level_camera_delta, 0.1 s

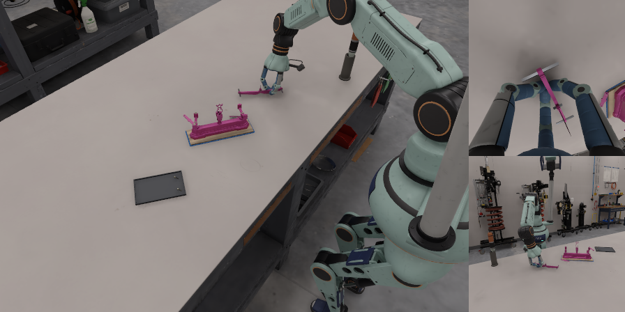R 138 823 1131, -17 96 -23, -67 -28 -69, 0, tips 0 -9 142, 9 6 144, -5 -1 140. Base. Camera 836, 0 73 69, 100 1 0

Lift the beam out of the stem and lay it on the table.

R500500500500500500499t500505497i492495495m506498496 B500500500
